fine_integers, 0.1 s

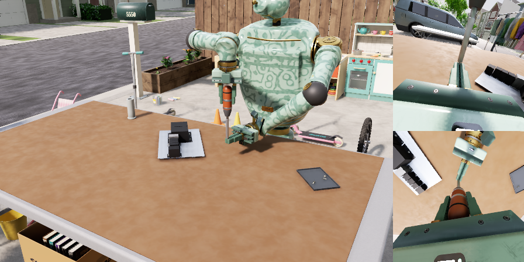R 556 -3 250, 1 1 -100, -34 94 0, 35. L 549 1 82, 97 -26 -1, -26 -97 0, 1. Base. Camera 1736 634 662, -77 -51 -37, -54 84 -3
55633,-257,25000,-5430,30786,89,3497,54896,93,8245,20900,-2685,20759,112,0,0,0

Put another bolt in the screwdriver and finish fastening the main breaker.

55626,-194,24838,271,31259,43,0,54892,95,8411,20828,-2658,20829,10,0,-2,0
